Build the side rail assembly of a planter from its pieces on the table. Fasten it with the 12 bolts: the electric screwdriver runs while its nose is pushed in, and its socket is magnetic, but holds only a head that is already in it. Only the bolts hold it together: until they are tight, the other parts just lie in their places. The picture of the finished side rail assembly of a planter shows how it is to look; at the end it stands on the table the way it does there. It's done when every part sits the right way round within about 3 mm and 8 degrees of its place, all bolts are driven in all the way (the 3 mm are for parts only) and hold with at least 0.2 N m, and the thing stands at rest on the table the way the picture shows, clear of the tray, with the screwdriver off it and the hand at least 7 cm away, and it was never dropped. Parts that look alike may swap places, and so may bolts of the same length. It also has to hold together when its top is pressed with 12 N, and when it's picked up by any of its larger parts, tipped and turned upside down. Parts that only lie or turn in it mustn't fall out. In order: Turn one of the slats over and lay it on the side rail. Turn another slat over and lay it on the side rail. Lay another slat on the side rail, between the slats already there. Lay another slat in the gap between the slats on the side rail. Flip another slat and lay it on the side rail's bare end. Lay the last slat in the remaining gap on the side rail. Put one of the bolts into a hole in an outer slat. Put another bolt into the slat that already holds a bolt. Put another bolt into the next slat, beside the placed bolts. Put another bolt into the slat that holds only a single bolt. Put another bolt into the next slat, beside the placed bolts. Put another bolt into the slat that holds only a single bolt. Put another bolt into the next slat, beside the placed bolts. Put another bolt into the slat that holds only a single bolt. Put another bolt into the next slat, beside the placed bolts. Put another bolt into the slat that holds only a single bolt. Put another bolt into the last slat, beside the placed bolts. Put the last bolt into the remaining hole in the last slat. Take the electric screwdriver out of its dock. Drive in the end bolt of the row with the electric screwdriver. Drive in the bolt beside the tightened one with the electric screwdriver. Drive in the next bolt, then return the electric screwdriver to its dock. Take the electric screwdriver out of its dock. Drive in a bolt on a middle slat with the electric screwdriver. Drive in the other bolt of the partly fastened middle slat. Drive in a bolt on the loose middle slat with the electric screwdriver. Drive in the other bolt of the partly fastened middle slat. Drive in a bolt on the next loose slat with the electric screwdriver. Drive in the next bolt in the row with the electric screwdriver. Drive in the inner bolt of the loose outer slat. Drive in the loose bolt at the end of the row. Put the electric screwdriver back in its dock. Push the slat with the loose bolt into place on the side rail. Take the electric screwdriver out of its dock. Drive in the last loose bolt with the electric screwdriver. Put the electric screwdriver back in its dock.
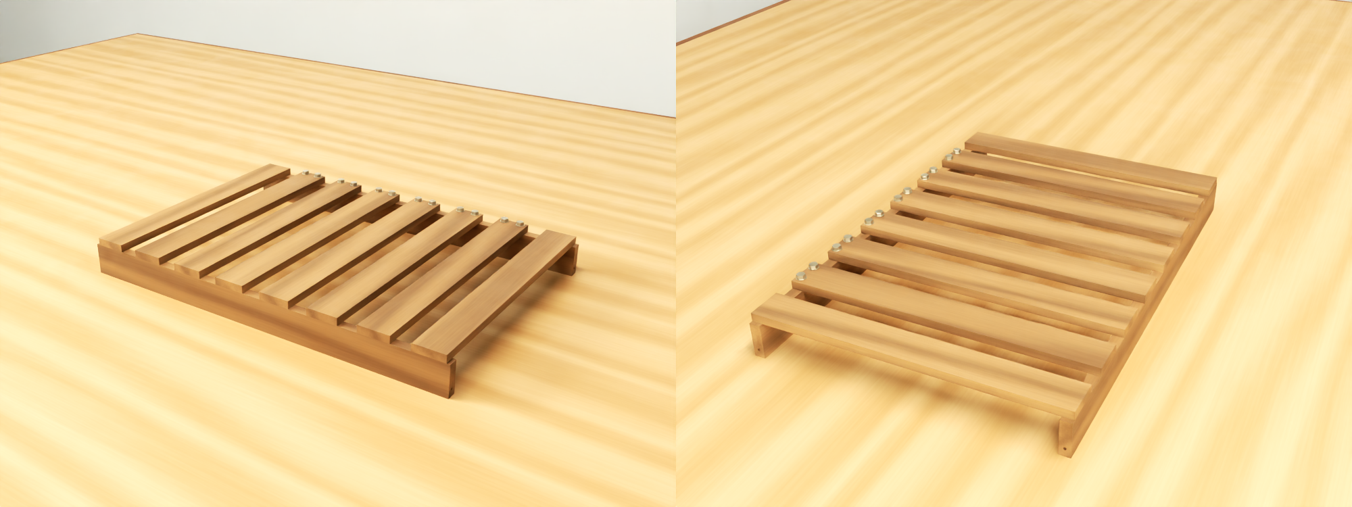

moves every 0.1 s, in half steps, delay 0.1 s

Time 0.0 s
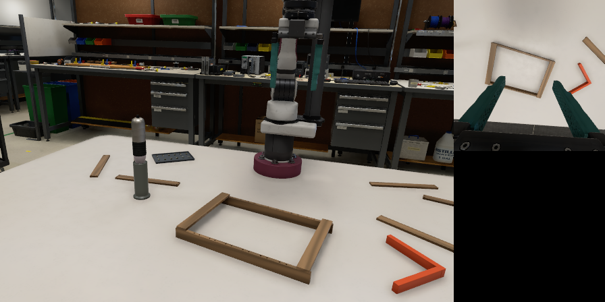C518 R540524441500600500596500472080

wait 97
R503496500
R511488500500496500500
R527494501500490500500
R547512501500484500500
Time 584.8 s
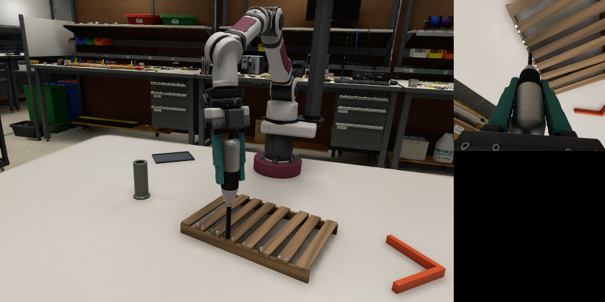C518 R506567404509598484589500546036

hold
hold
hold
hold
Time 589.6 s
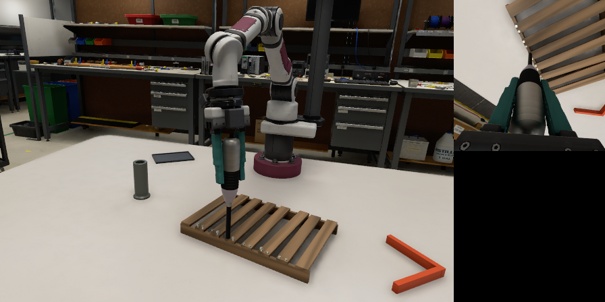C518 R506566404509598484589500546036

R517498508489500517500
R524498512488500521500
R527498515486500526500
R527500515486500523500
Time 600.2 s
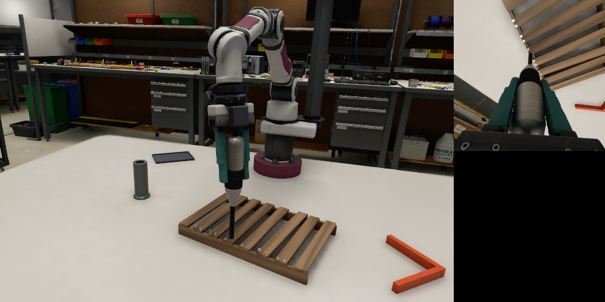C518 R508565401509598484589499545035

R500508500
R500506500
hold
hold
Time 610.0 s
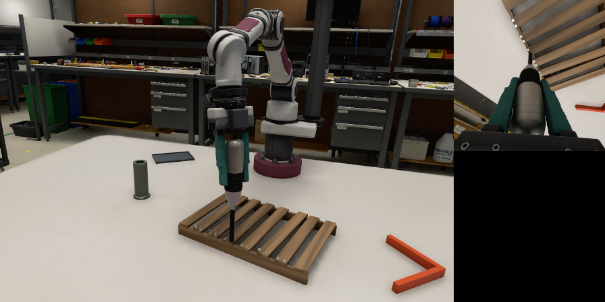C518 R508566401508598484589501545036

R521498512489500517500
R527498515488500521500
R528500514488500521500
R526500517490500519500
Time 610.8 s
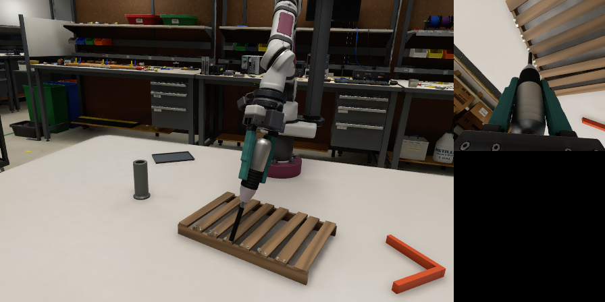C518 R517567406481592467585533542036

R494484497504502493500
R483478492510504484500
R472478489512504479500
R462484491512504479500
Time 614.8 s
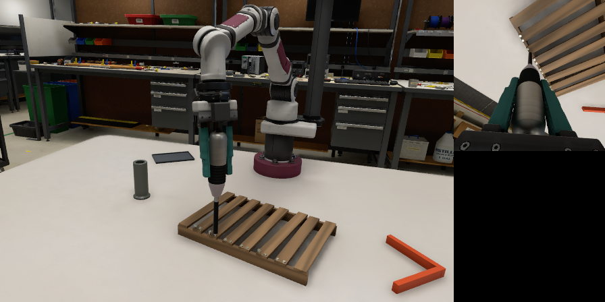C518 R499564405507598483592500539036

hold
hold
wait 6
R499498501
R500498500
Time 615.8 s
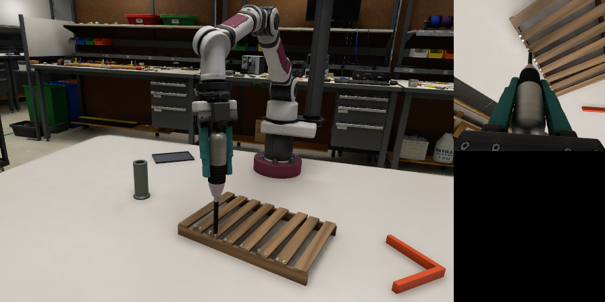C518 R499564405507598483592500539036

R499500499
R499502499
R499504499
hold
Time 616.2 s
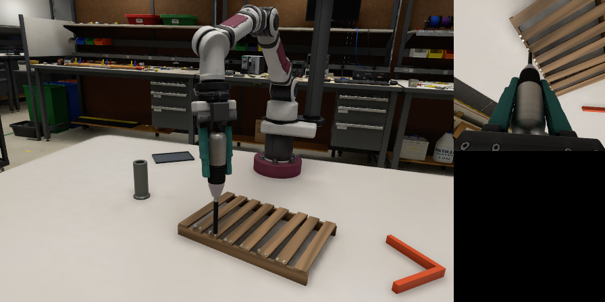C518 R499565405508598483592500539036

R500504500
hold
hold
hold
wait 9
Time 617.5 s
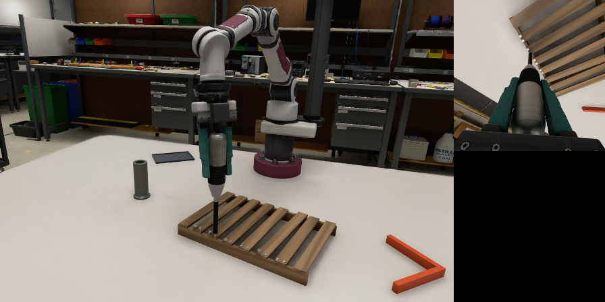C518 R499565405508598483592500539036

R499504501
R499506501
R499508501
R500508500
R499508499
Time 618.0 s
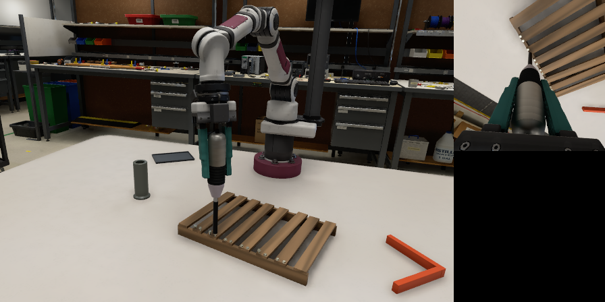C518 R499565405507598483592500539035

R499508499
hold
hold
hold
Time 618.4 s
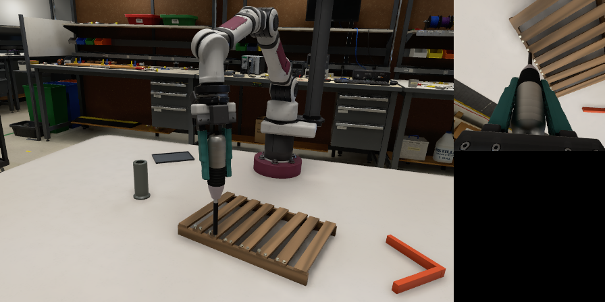C518 R499566405508598483592499539036

hold
hold
R500504500
hold
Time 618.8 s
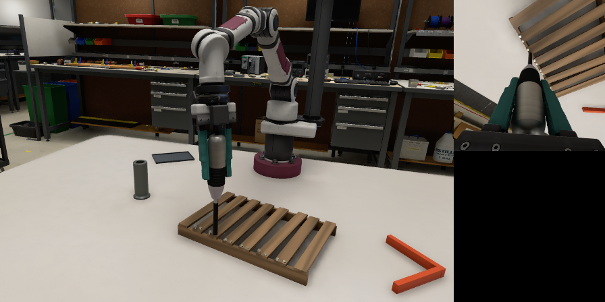C518 R499566405508598483592499539036

hold
hold
hold
hold
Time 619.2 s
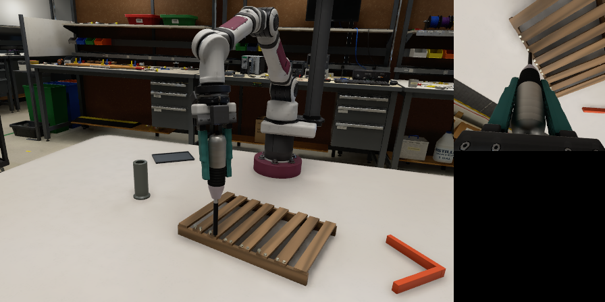C518 R499566405508598483592500539036

hold
hold
hold
hold
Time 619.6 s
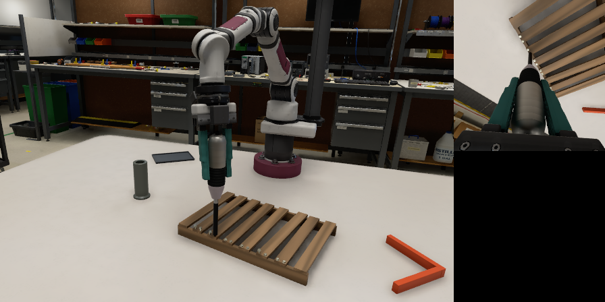C518 R499566405508598483592500539036

hold
hold
hold
hold
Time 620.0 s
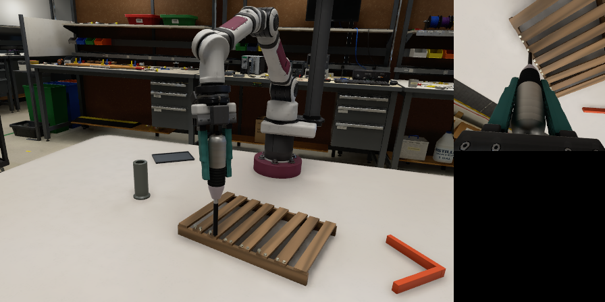C518 R499566405508598483592500539036

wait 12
R499508499
R499512499
R499512499
hold
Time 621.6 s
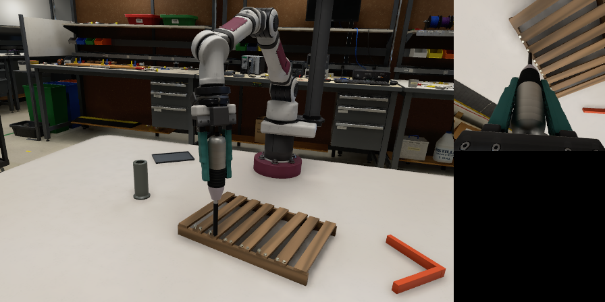C518 R499566405508598483592499539036

R500510500
hold
hold
hold
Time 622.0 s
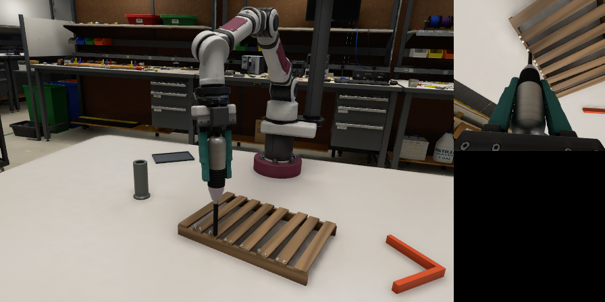C518 R499567405508598483592499539036

R497510500
hold
hold
hold
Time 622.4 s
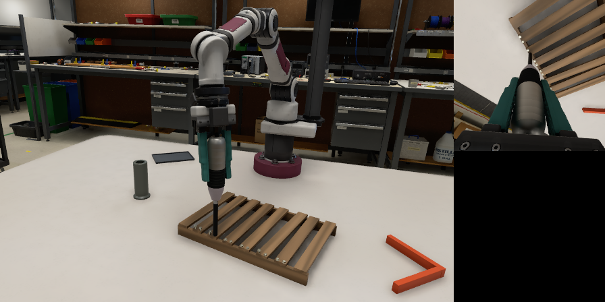C518 R499567405508598483592499539036

hold
hold
R500508500
hold
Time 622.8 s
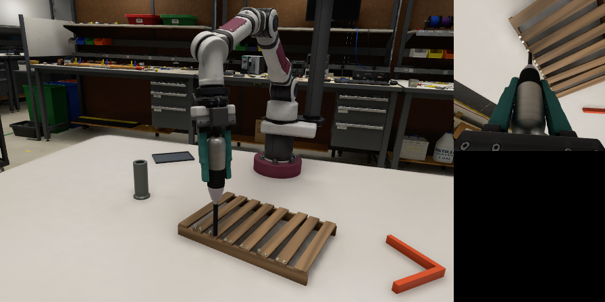C518 R499567405508598483592499539036

hold
hold
hold
hold
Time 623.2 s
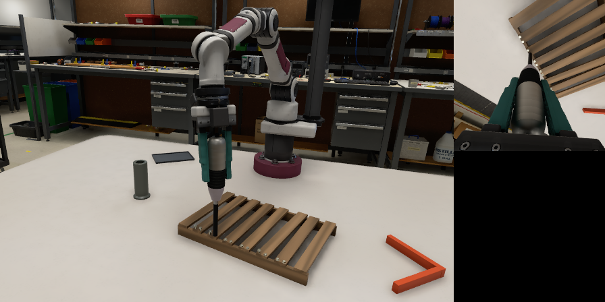C518 R499567405508598483592499539036

hold
hold
hold
hold
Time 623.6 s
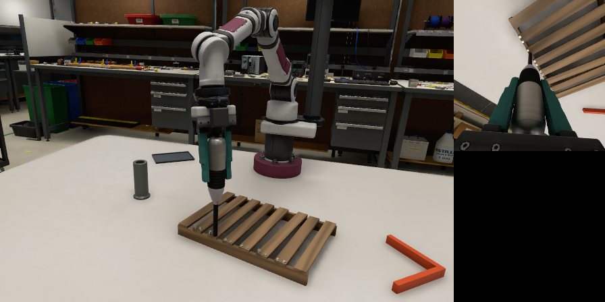C518 R499567405508598483592499539036

hold
hold
hold
hold
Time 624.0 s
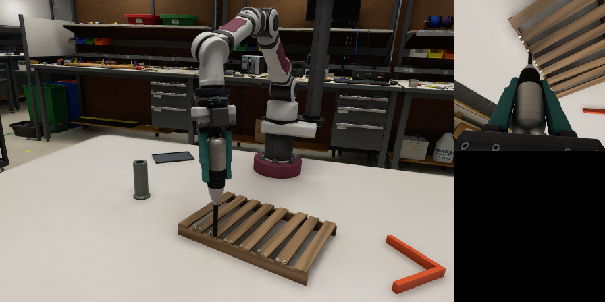C518 R499567405508598483592499539036

hold
hold
hold
hold
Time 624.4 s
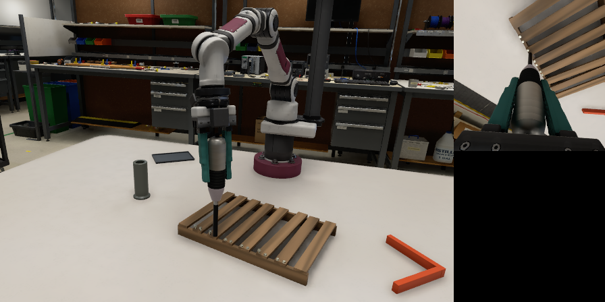C518 R499567405508598483592499540036

R499504499
hold
hold
hold
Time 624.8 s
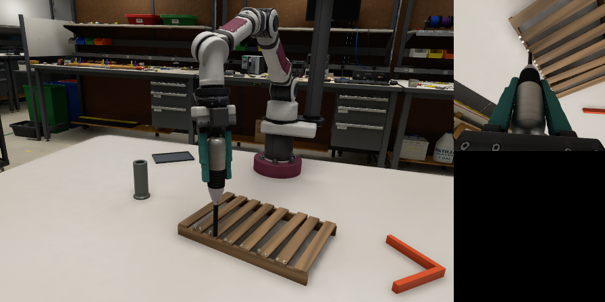C518 R499567405508598483592499539036

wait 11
R500500500
R500494500
R507496501499500507500
R520500505495500517500
R527500509492500523500
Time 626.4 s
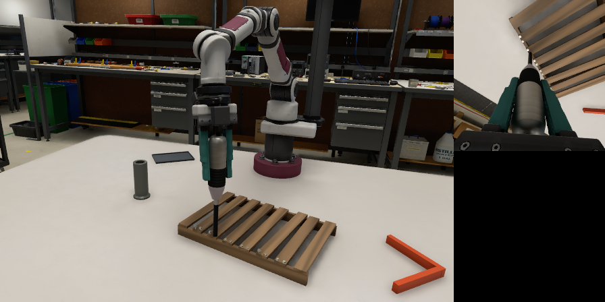C518 R500566406504598482592504539035

R530500512490500524500
R530502512493500524500
R530502512495498520500
R526502511496498516500
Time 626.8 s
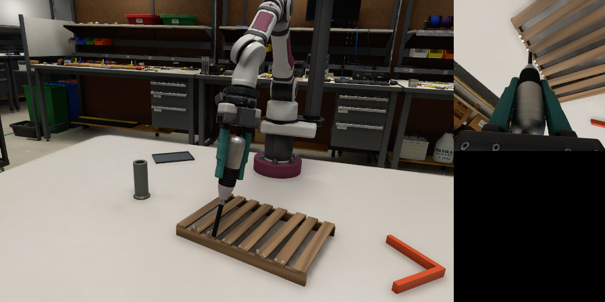C518 R507567408483595475589526538036

R520500508497500511500
R511494503499500504500
R500488500500500497500
R486480495504500487500
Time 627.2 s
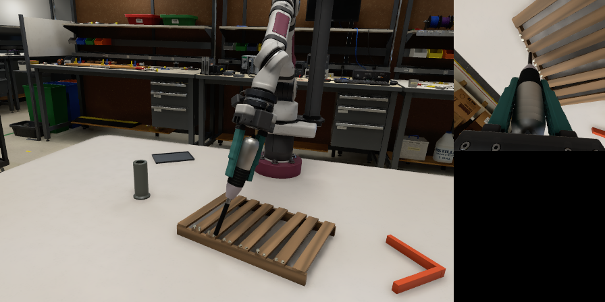C518 R510567409477593472587533537036

R473474491508502477500
R469478489508502474500
R467492488507502476500
R469498489505502480500
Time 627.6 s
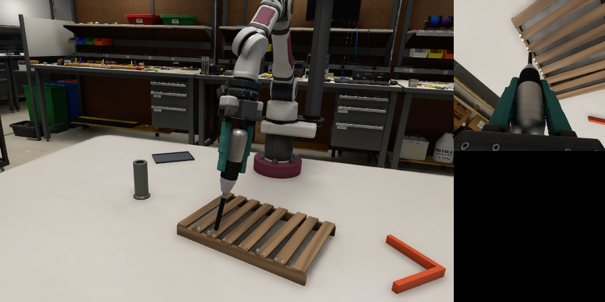C518 R504563407493597478591515538036

R472498492505502483500
R474500495504502487500
R482502496501502490500
R489500497501500493500
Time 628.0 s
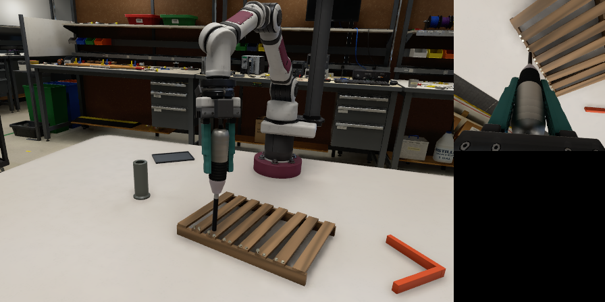C518 R499563406505598482593502537036

hold
hold
hold
hold
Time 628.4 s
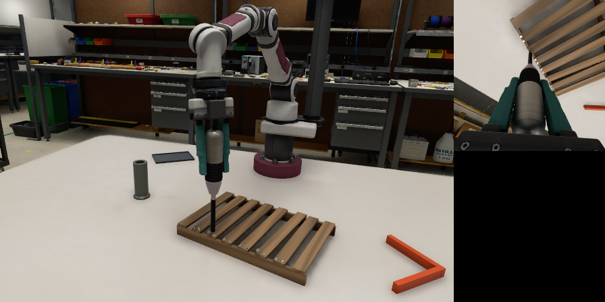C518 R498563405507598483593499537036

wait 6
R497500503
R490500507
R489500509
R492500506
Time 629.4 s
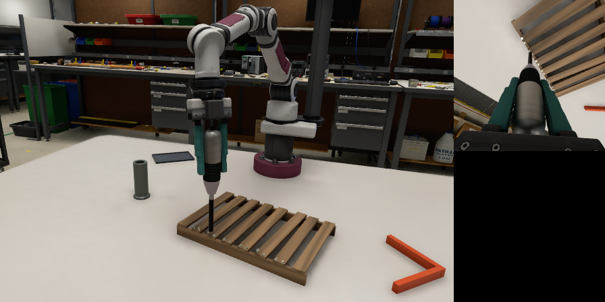C518 R496564407508598483593499537036

R494500503
hold
R500500500
R500502500
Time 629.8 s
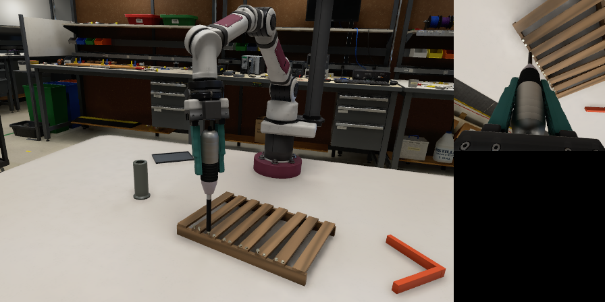C518 R495564407507598483593499537036

R500502500
hold
hold
hold
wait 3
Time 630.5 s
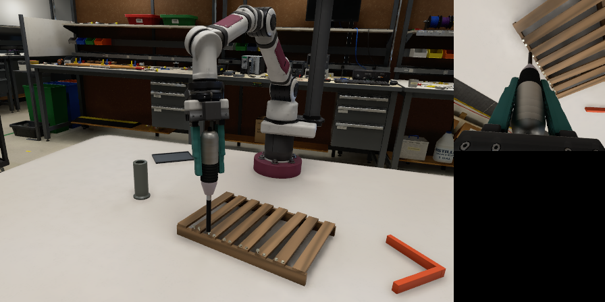C518 R495564407507598483593500537036

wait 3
R499500501
R499496501
R499494501
R500494500
R503496500
